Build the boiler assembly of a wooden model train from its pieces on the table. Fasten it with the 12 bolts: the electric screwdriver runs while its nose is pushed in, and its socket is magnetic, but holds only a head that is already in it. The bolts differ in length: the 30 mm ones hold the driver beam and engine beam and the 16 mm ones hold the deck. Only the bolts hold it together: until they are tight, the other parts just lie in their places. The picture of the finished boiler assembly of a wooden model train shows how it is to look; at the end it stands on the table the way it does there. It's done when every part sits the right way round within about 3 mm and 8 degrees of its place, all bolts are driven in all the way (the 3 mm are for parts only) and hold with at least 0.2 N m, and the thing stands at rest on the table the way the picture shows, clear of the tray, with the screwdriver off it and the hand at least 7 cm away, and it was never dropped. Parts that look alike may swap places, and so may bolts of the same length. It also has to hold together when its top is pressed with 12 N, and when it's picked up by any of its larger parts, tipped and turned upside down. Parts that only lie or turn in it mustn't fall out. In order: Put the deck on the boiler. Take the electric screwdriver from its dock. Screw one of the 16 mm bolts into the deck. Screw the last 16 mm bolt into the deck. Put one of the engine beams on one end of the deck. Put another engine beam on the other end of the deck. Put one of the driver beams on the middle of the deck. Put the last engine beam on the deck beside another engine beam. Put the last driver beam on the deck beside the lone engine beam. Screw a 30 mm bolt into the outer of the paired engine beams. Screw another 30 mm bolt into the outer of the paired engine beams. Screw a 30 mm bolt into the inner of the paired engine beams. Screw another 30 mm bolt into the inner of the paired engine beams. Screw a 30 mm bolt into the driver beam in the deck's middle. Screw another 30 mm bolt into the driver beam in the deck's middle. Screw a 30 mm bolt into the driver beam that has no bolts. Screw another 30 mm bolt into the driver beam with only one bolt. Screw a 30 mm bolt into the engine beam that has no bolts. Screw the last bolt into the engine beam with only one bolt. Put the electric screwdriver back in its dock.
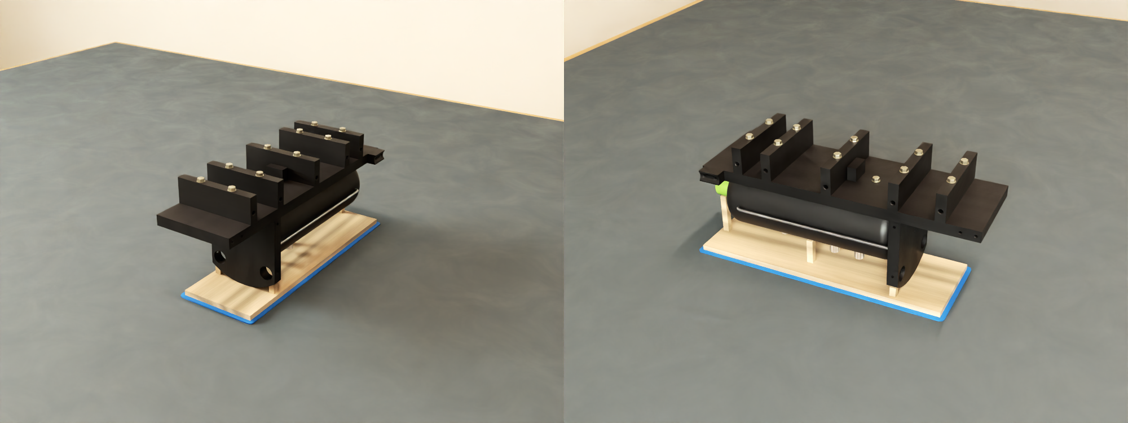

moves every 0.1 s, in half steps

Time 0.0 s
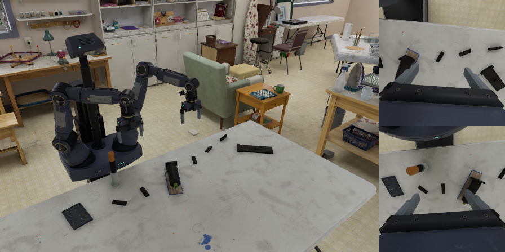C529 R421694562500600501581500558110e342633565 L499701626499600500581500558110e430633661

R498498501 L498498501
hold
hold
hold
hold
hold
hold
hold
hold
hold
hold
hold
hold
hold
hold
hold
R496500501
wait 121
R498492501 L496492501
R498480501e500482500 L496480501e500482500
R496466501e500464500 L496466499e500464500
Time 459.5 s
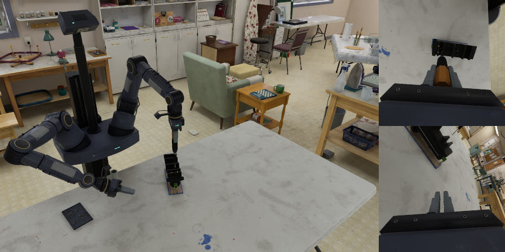C529 R427743514586548517551422463008e312670503 L479691555499600500481500598028e428610611

R457514489448468513500 L508514514500518500500
R457514489448466515500 L502508508500508500500
R457514489449464517500 L499504502
R456512490451462516500
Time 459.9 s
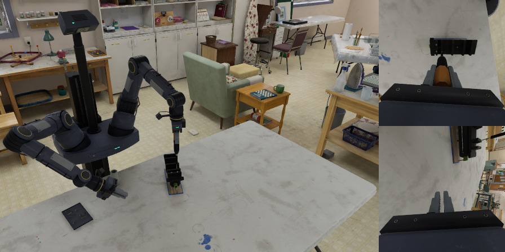C529 R418747511576564516563423510008e315656506 L480694556500600500490500599028e429610612

R456512490452460516500 L498498501500500500500
R457512489454458515500
R457512489457456516500
R456512490459456518500
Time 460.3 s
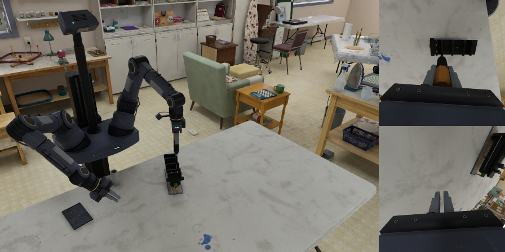C529 R408750509563577513559442555008e320646510 L480694556500600500490500599028e429610611

R456514490459454518500
R456514490463450517500
R455512488466448518500
R455510488468450519500
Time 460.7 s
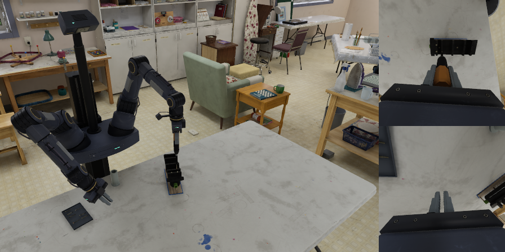C529 R398753506548587510537469588008e325639514 L480694556500600500490500599028e429610611

R457510489468448519500
R456512490472446518500
R454512490474444520500
R452510491477442521500
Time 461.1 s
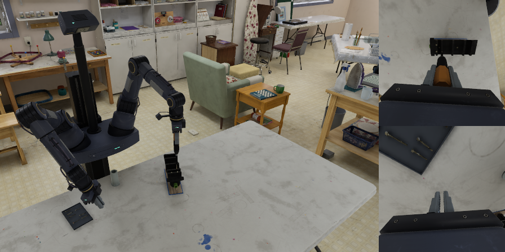C529 R389755503532595507500493600008e329635517 L480694556500600500490500599028e429610611

R452510491479442522500
R453510488481442522500
R454510490485442521500
R456508492490444522500
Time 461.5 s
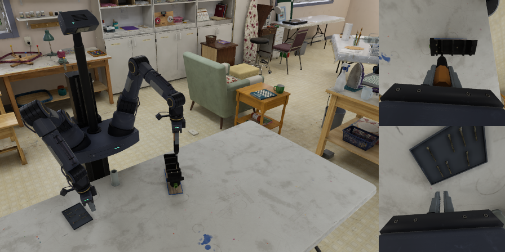C529 R378758500514599503456503590008e332634518 L480694556500600500490500599028e429610611

R460508493491450519500
R469506492492458517500
R478504496495472512500
R487502498498486507500
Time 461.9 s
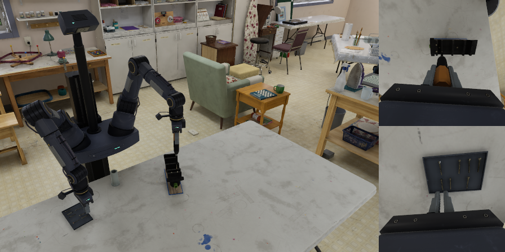C529 R371759499501600500430500572008e334634518 L480694556500600500490500599028e429610611

hold
hold
R499498502500500500500
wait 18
R498502501
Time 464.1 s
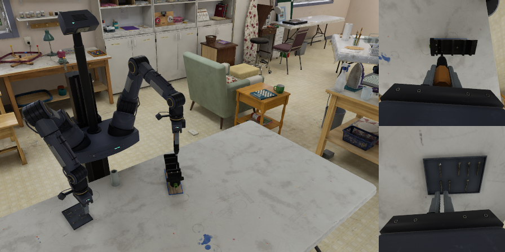C529 R371760498500600500429500570008e334634518 L480694556500600500490500599028e429610611

R498510501
R498518499
R495520497 L499498502
R496518499
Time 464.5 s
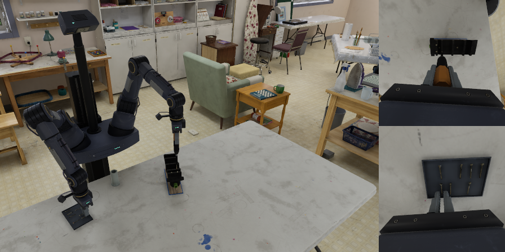C529 R370764498500600500429500570008e335637517 L480695556500600500490500599028e429610611

R499514502 L499500502
R501506502
R501504502 L499500502
R501504502 L499502502
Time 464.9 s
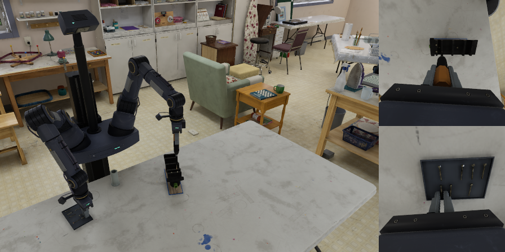C529 R370766498500600500429500570008e336638516 L480695556500600500490500599028e429610611

R501504502 L501502502
L501502502
R498500501
R498500501
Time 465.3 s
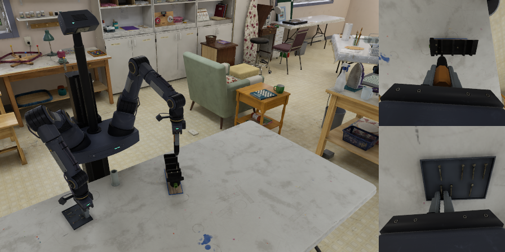C529 R370766498500600500429500570008e337639516 L480696556500600500490500599028e430611611

hold
hold
hold
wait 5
R498500501500502500492
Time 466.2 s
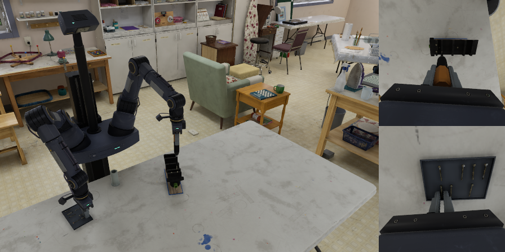C529 R370766498500600500429500570008e337639516 L480696556500600500490500599028e430611611

L498500501
L498506501
L497512503
L497514503
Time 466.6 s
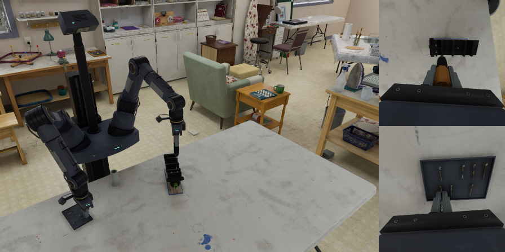C529 R370766498500600500430500571002e337639515 L480698556500600500490500599028e430611610

L499512502
L499508502
L499504502
L500500500
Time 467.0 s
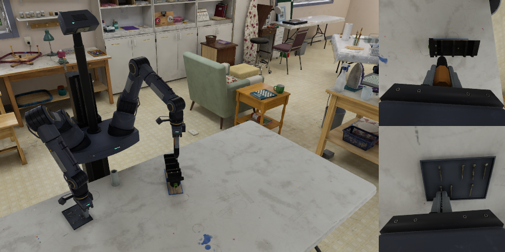C529 R370766498500600500430500571002e337639516 L480701556500600500490500599028e430612610

L501500502
hold
hold
L497496503
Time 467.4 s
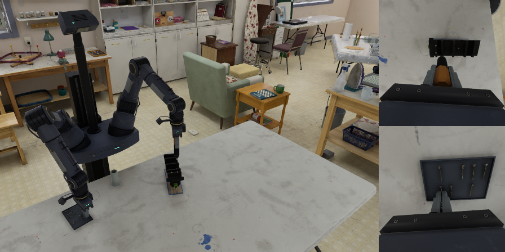C529 R370766498500600500430500571002e337639516 L480701557500600500490500599028e431612610

L497498503
hold
L498498501
hold
hold
